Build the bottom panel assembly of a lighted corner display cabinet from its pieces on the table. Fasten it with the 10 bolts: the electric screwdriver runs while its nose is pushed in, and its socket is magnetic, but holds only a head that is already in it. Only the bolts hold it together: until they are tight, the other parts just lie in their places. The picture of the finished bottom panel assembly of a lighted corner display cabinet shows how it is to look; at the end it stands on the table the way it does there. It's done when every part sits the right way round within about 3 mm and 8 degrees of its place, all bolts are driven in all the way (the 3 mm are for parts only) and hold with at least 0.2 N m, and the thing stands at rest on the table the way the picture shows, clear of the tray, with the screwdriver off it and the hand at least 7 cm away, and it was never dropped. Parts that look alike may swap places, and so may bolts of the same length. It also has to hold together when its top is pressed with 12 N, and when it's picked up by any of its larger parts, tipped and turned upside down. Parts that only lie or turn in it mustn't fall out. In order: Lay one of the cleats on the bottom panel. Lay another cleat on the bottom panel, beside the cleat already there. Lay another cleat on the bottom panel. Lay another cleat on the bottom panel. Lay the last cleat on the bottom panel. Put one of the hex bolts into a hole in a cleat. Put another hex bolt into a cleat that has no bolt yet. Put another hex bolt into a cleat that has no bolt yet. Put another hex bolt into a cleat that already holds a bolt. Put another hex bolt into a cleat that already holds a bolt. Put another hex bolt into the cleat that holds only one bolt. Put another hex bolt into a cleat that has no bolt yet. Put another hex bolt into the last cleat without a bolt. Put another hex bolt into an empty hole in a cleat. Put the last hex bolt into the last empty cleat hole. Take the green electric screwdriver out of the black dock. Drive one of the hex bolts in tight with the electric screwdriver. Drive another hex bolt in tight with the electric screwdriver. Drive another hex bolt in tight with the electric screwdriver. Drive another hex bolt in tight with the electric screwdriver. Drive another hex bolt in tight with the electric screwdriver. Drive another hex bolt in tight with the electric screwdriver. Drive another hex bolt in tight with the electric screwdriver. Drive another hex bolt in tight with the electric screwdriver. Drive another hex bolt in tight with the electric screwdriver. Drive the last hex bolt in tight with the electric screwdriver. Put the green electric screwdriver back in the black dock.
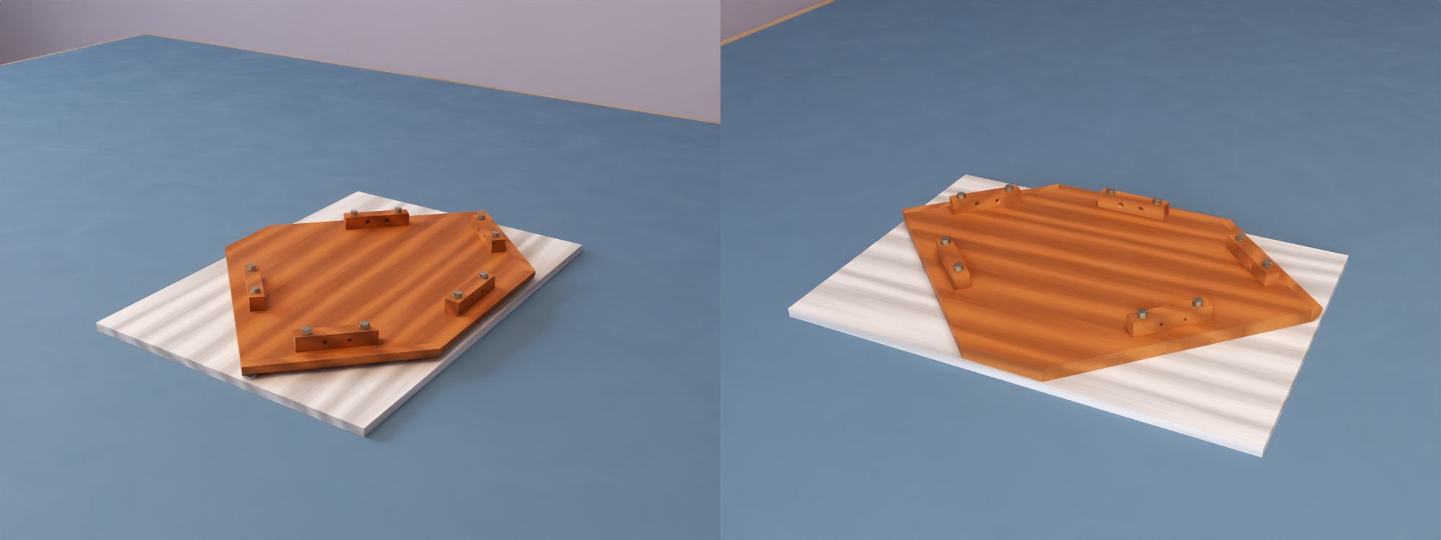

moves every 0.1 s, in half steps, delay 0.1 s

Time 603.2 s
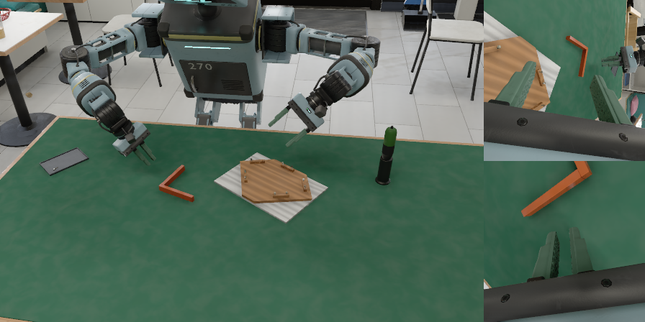C536 R416733571546589501432536435017e352670634 L522695547424561480436433538069e600666626

R411504517514530515496
R414504516512530514495e469480532
R412502515510530516500
R412502515510530516500
R412502513510532514500
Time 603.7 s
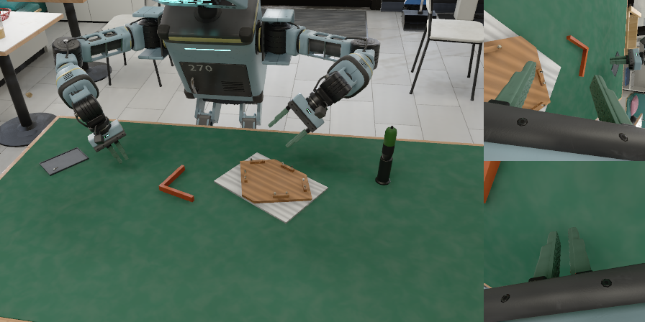C536 R391734576533594500413531462012e342666643 L522695547424561480436433538069e600667626

R410508514510532514500e481490528
R410508514508532515500
R414508514508532515500
R414508514508532515500
R410504512506532514500e487492523
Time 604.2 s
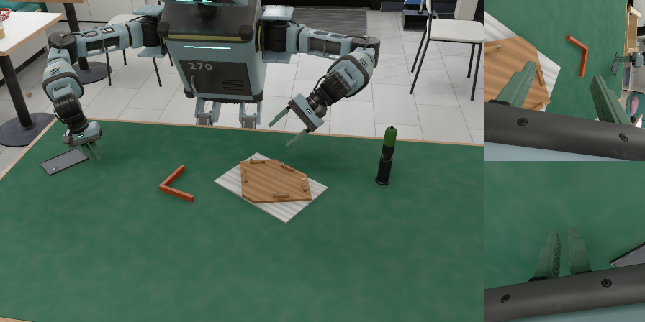C536 R370736580522598500403522490012e337664651 L522695547424561480436433538069e600666626

R412508513504532514500
R413508511502532515503
R412512515504532516500
R412512513502532513500e491498516
R421516512500530513496
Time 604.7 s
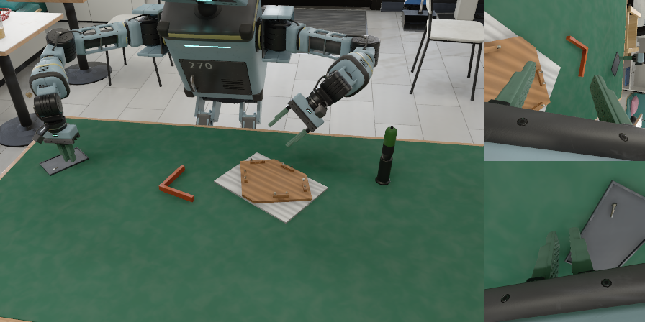C536 R345738583508600500403508521015e333663657 L522695547424561480436433538069e600665626

R434518509501524511500
R456520506500516508500
R475526505501510504500
R489520503
R496514501499502502500
